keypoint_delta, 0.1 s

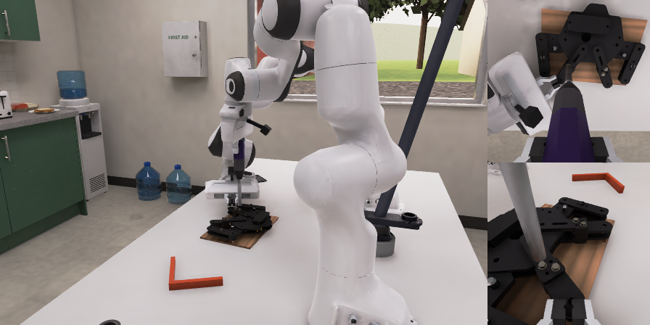R -47 497 1272, 0 37 -93, -100 0 0, 5. L -19 286 1222, -1 100 0, -34 0 -94, 34. Camera 545, 0 26 96, 100 1 0

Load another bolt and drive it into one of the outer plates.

R502482507504502500495502500 L500486500503500509497500491
